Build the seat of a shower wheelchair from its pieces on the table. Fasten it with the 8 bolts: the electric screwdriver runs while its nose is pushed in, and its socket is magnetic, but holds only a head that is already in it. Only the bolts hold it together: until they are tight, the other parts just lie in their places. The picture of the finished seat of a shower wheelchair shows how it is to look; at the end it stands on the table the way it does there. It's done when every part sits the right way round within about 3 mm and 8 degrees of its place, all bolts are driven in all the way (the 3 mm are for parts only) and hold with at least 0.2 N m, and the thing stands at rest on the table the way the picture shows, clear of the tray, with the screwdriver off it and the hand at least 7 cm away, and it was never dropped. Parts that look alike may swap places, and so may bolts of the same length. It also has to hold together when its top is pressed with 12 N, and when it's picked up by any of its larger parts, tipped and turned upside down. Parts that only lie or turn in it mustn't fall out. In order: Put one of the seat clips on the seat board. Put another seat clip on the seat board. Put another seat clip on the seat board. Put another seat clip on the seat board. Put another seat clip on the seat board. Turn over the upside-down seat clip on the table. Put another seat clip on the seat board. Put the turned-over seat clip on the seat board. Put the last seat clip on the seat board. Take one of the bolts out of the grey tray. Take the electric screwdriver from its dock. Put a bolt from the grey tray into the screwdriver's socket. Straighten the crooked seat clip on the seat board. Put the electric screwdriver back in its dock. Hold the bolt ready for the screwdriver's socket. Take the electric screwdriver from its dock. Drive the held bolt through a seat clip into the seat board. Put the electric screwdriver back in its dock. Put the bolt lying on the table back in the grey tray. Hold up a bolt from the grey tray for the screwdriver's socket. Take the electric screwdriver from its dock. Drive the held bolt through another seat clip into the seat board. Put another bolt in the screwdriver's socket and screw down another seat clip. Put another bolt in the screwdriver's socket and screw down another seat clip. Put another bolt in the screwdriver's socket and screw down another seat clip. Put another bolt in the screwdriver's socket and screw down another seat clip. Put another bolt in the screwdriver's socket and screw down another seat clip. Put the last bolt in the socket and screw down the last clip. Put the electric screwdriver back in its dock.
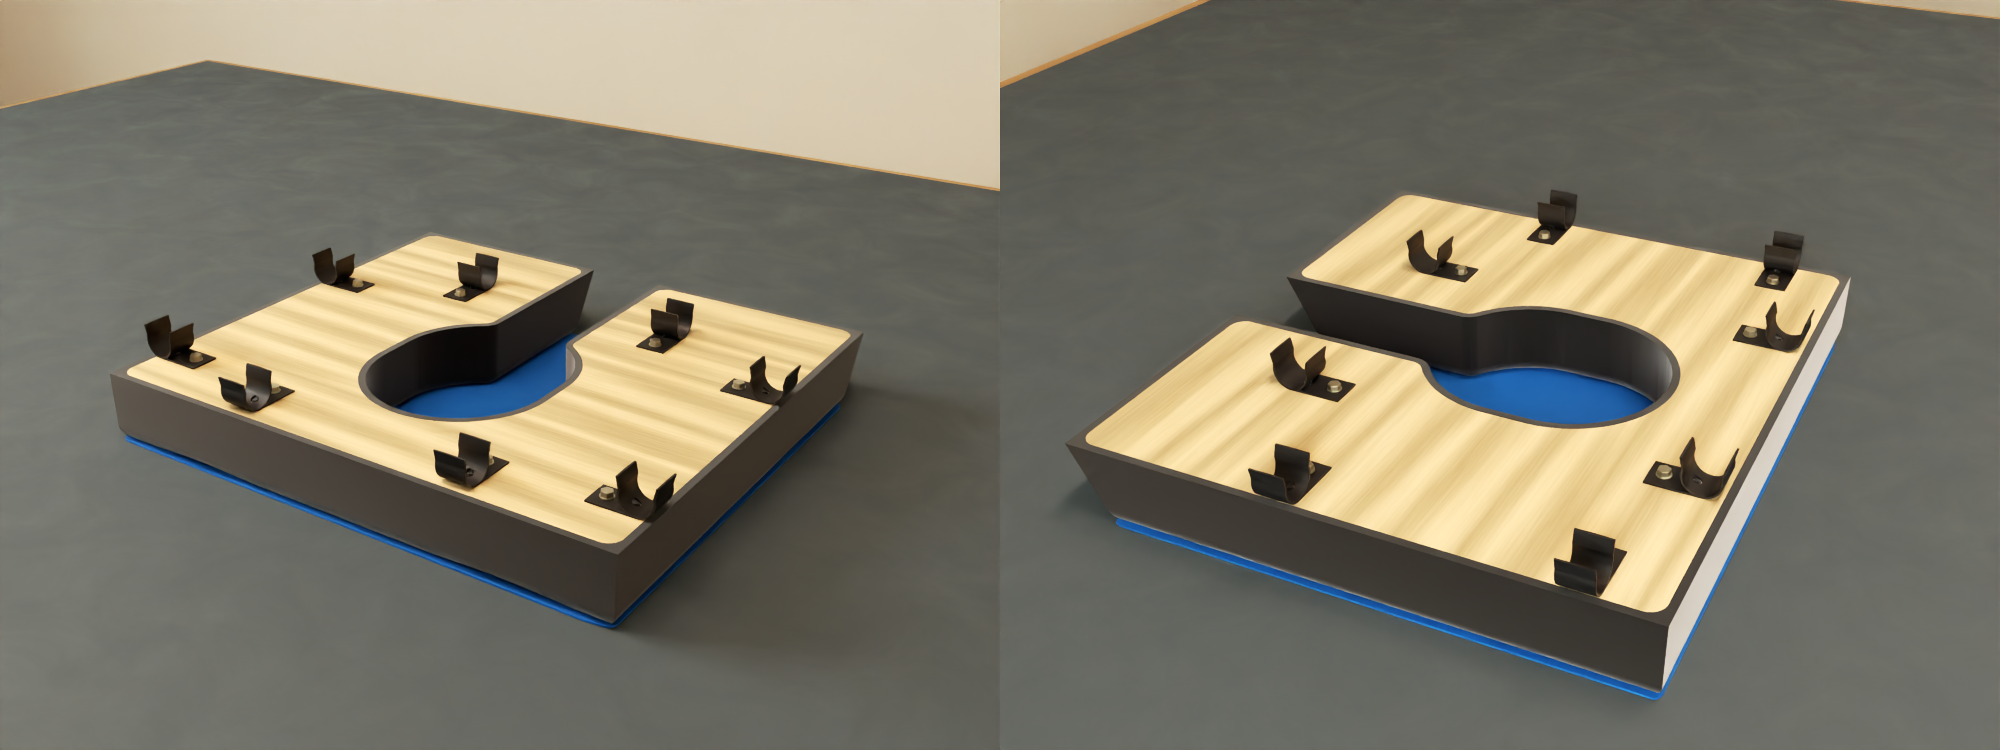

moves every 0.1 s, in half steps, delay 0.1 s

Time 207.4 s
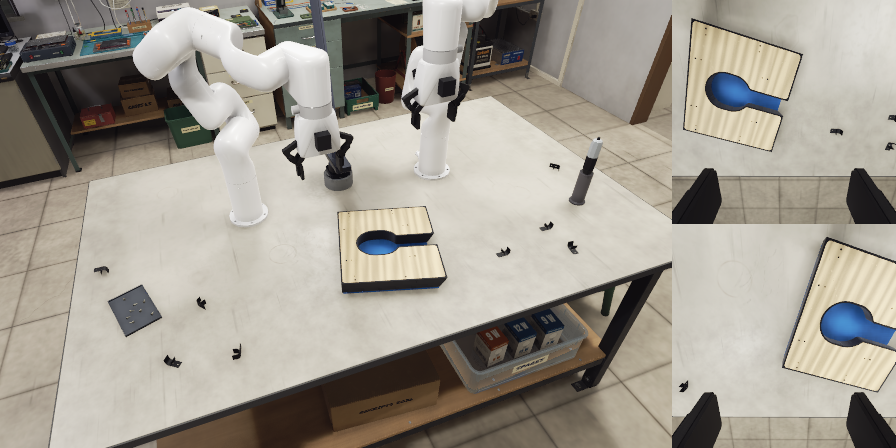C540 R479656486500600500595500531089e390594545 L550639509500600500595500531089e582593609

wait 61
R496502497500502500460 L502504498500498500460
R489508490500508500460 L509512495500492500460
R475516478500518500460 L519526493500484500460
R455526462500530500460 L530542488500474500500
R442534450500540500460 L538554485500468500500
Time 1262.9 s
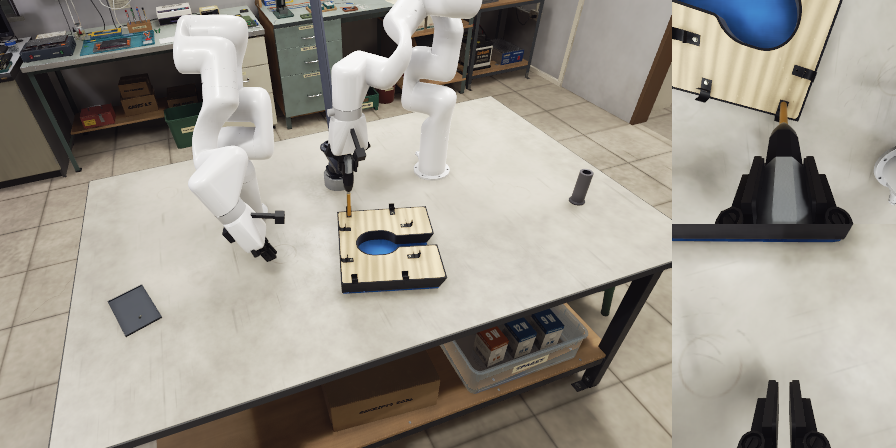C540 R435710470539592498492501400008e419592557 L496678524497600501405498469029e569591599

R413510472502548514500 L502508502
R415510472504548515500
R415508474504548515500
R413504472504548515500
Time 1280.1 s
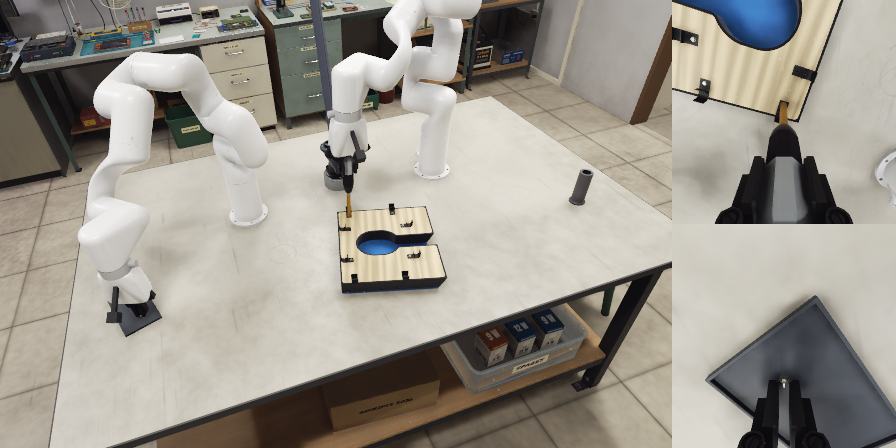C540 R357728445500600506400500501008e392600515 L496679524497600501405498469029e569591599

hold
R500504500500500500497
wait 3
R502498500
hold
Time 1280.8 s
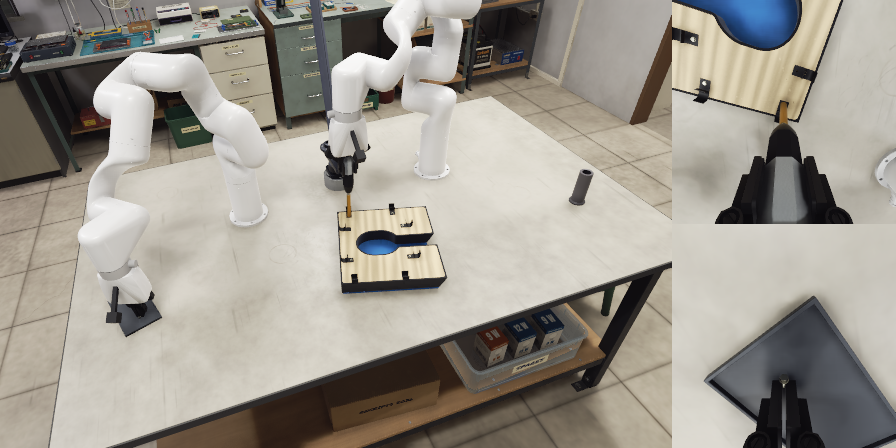C540 R357728445500600506400500501002e392600515 L496679524497600501405498469029e569591599

R500504500
R498504500
hold
hold
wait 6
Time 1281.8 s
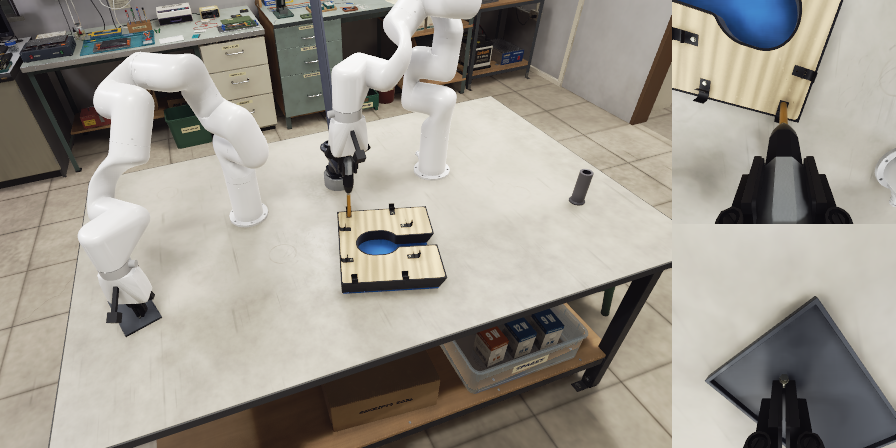C540 R357728445500600506400500501002e392600515 L496679524497600501405497469029e569591599

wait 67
R502496502 L502504502
R503482505500498500500 L502496502
R513466506498490502500 L500484502
R537454511492476501500 L498474502
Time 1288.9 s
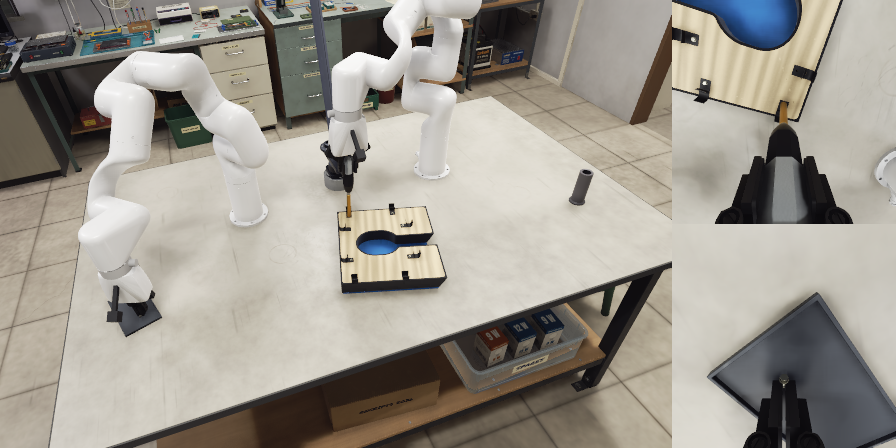C540 R357726446500600505400500500002e394598517 L496678524497600501405497469029e569591599

R562452519490464499500 L496454497502500500500
R572452520486456496500 L495440489501498506500
R576458518486454496500 L497440475502492512500
R581470525487452494500 L495454459507488521500
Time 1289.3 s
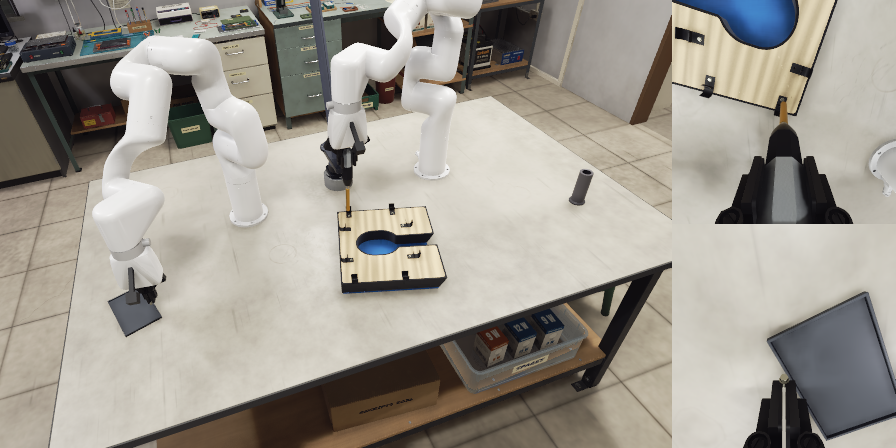C540 R371715450501600496405500470002e406592529 L495668522493600502406494467029e570591600

R585480526487452494500 L495474445508484527500
R583486529487452492500 L497488435508482531500
R587486528489452492500 L493488432505482535500
R585492528489452490500 L495494433506480533500
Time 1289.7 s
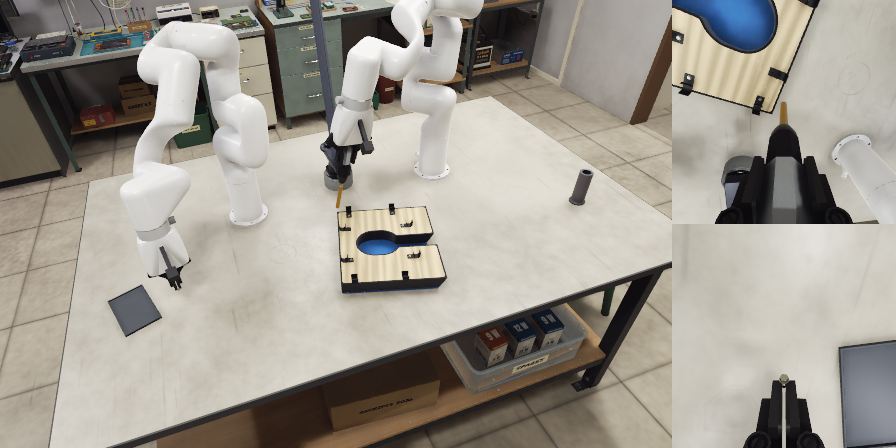C540 R389711455508599489420500440002e416591541 L494664510472596506413478456029e569590596

R591496529489452488500 L493494434504480533500
R595500529490452486500 L493496434504480531500
R597500529492452487500 L493500434504478531500
R595502531494452487500 L495502435504476531500
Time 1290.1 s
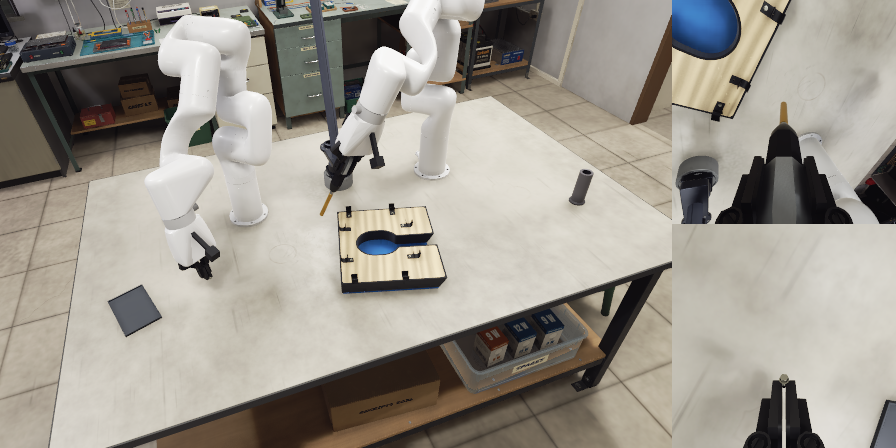C540 R405711460519597486442500419002e421591550 L493663499454589504425464445029e567591590

R593500531494452485500e508504529 L496504437502476533500
R587498528496454485500 L498510441500478530500
R591496529496452483500 L496520443500478528500
R589496528498452484500 L486532456501480522500
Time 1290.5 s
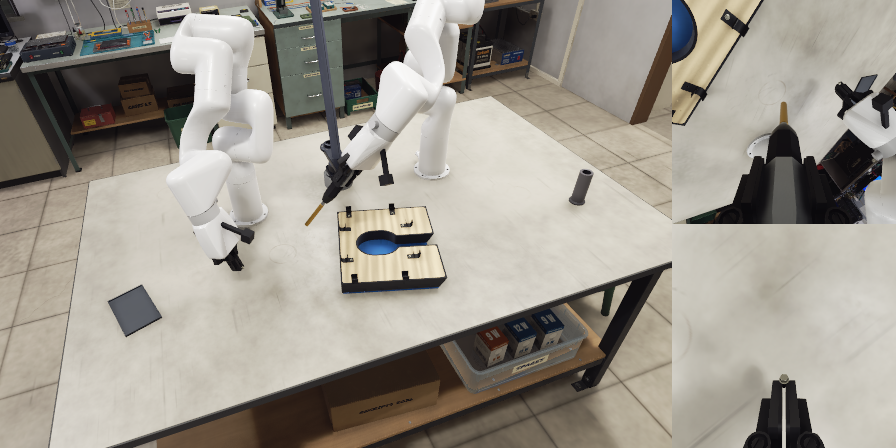C540 R426711467533594492476500403002e421592556 L492666485435575496446449433029e565592584

R589496530498454484500 L478534469500486516500
R585492530500456486500 L476530483499492510500
R565492525502466488500 L481518493
R548492517501474490500 L488508500
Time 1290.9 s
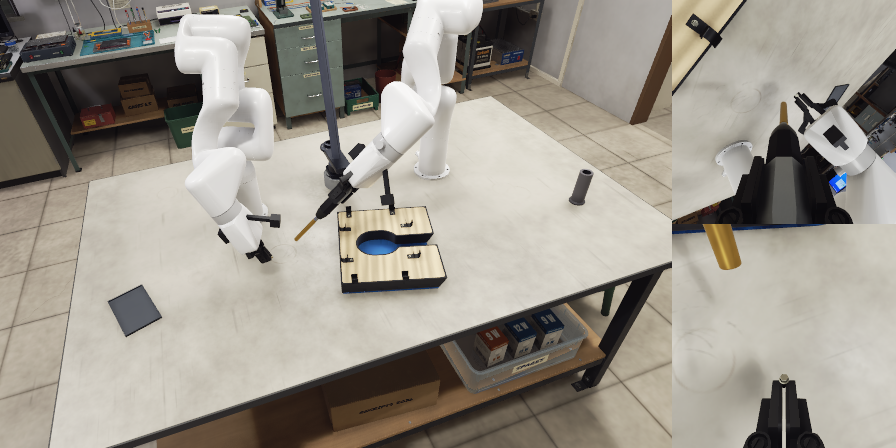C540 R442710473542591502504500400002e419592557 L488671480429570491455446429029e563593579

R527498512501486494500 L496502501500500500500
hold
R502500502500498498500
hold
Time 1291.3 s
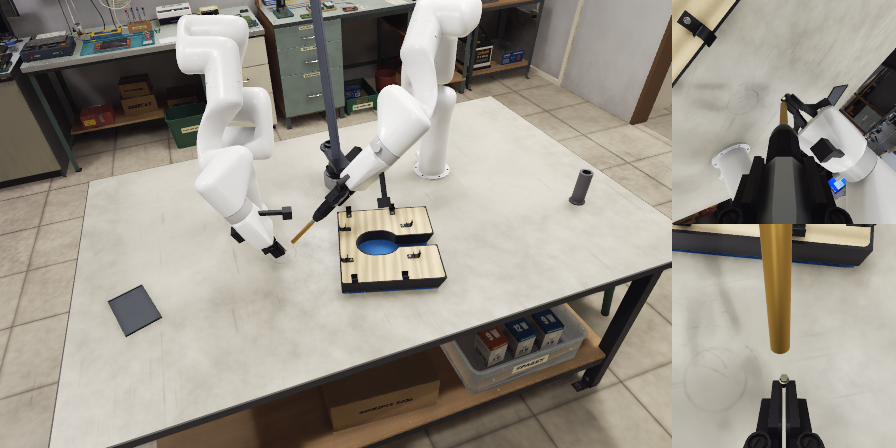C540 R447709475545589506513500401002e419592556 L487672480430570491455446429029e563593579

hold
R500500498
hold
hold
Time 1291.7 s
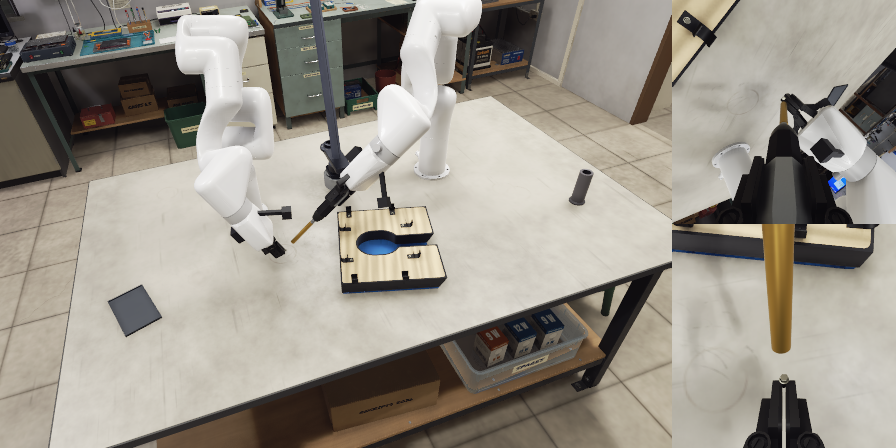C540 R447709474545589506513500401002e419592556 L487672480430570491455446429029e563593579

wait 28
L494506497
L488514496
L480522497
L478522495
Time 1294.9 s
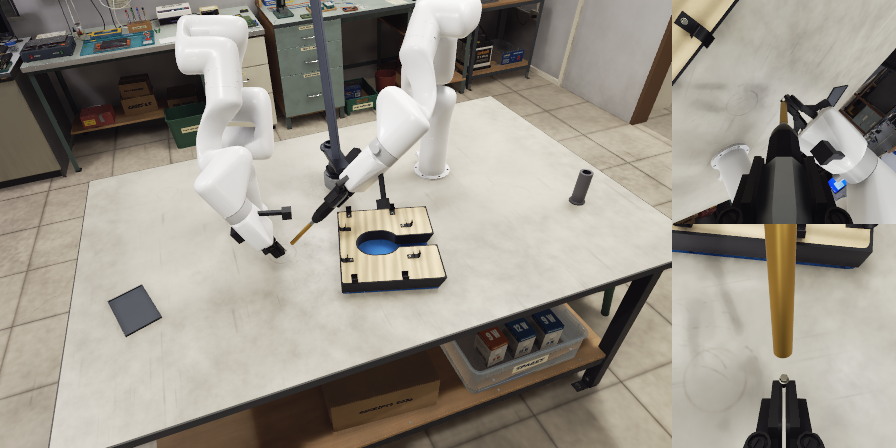C540 R447709474545589506513500401002e419592556 L486674480430570491455446429029e562593577

L482516496
R500498500 L488510498
L492504501
L496504499
